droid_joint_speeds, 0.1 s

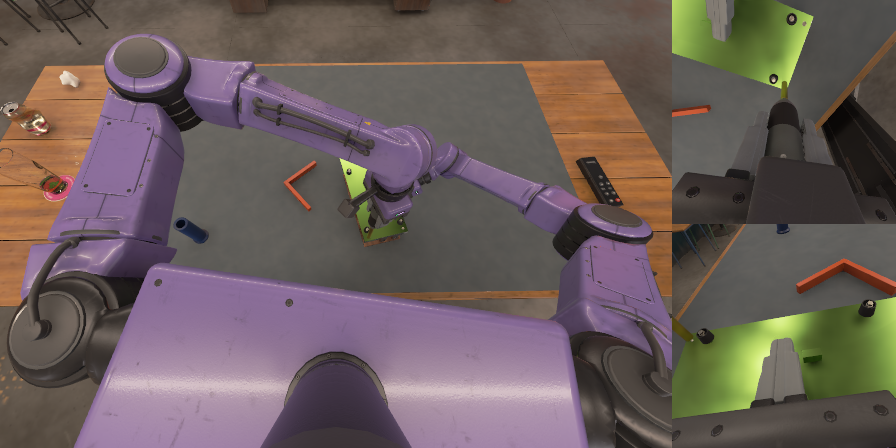R joints 64 38 83 74 125 73 -127, 463 -58 88, -33 81 -48, 92 38 0, 0. L joints 98 12 82 112 -55 -98 70, 331 -52 233, 0 1 -100, -86 -50 0, 33. Torso joints 800. Base. Camera 104 8 730, 36 5 -93, 14 -99 0

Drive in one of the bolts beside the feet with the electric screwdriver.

[0.00, 0.00, 0.00, 0.00, 0.00, 0.00, 0.00, 1.00, 0.00, 0.00, 0.00, 0.00, 0.00, 0.00, 0.00, 0.75, 0.000, 0.000, 0.000, 0.00]
